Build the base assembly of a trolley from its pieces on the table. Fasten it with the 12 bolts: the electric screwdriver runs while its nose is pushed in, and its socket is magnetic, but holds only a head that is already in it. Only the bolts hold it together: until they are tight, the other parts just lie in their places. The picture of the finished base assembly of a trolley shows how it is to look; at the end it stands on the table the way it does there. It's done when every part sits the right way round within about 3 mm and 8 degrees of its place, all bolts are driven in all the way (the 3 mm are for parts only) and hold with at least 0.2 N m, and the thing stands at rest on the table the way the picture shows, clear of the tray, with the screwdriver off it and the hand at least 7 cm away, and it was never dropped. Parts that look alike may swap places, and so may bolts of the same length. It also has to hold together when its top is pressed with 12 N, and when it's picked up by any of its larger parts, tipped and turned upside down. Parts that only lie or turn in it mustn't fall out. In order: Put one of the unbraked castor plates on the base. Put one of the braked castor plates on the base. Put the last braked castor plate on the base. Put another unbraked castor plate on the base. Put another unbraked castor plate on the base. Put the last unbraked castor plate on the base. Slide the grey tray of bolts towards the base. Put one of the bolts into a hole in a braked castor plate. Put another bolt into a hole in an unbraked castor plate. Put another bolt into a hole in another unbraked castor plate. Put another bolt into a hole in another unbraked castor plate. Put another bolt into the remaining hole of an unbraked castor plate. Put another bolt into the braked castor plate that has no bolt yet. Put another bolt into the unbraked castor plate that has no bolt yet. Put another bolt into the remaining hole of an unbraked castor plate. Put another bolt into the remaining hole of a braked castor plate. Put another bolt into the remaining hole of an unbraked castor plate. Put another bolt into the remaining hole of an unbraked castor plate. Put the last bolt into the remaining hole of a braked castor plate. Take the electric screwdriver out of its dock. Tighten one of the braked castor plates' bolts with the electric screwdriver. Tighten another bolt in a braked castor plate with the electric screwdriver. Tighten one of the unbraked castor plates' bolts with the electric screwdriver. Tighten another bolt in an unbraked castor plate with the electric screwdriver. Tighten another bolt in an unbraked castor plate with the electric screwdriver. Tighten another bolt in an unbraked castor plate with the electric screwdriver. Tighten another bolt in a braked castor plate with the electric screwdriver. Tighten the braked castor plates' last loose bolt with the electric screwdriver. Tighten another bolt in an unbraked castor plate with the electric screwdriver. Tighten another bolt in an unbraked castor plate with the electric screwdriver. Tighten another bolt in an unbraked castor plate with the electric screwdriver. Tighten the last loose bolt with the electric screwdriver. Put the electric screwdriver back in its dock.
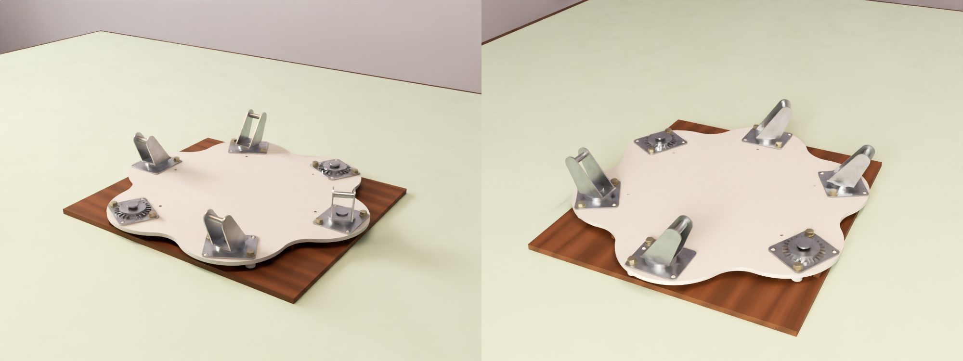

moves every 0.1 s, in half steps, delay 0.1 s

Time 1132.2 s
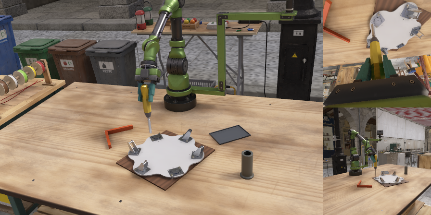C527 R467645557483582445595500470034e509564652

R537498521
R541502505500498500500
R536504497
R523504496
R512504496
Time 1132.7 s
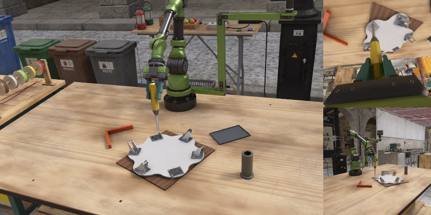C527 R476646559483582445596500472034e512565656

hold
hold
hold
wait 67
R500500500
R501506498
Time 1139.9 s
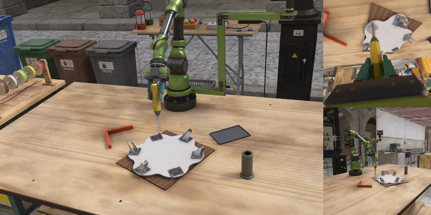C527 R476647559484582445596500472034e512565656

R501510496
R503508499
R500504500
R500504500
hold
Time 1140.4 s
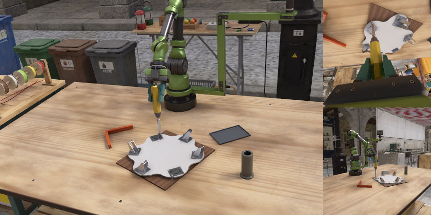C527 R476649559483582444596500472034e511565654

R499502502
R500502500
R502500501
R506500500
hold
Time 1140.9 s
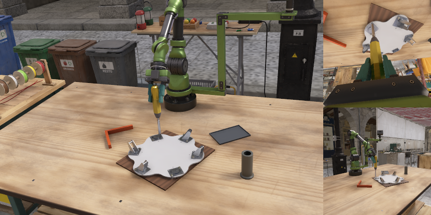C527 R477649559483581445596501472034e511565654

R504500500
R504502500
hold
R504502500
R504500500
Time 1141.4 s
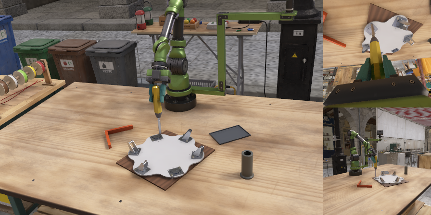C527 R478649559483581445596501472034e512565654

R503496499
R496490499
R489488502
R489488502
R494486500
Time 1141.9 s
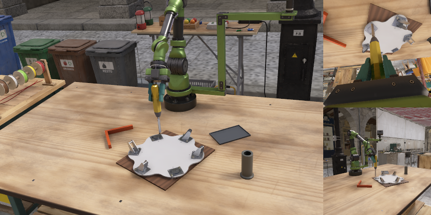C527 R476648559484582445596500472034e512565655

R498488499
hold
hold
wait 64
R500500500
R500508500
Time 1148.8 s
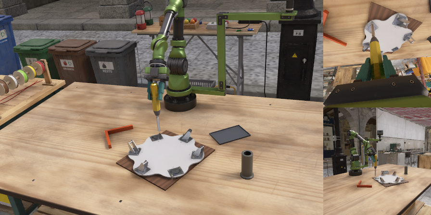C527 R476646559484582445596500472034e512565655

R500516500
R500518500
R500516500
R502514501
hold
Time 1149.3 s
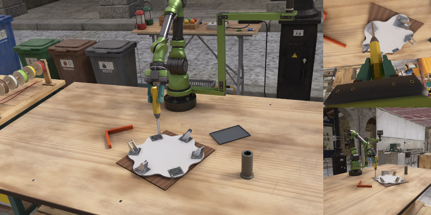C527 R476650558483581444596500472034e511565653

hold
hold
hold
hold
hold
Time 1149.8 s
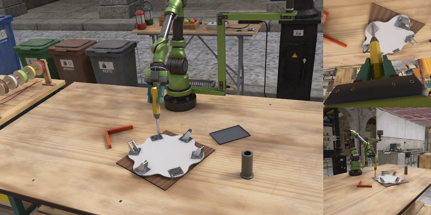C527 R476650559483582445596501472034e511565653

R504508500
hold
hold
R504508501
hold
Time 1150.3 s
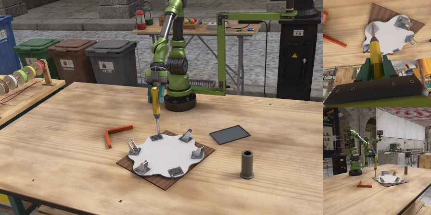C527 R476650559482582445596502472034e511565653

hold
hold
R503508499
hold
R500508500
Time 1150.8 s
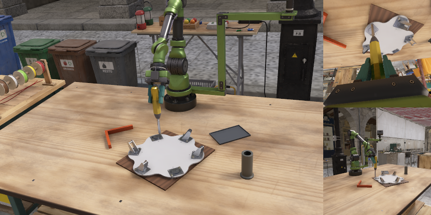C527 R476650559484582445596500472034e511565653

hold
hold
hold
hold
R499508502
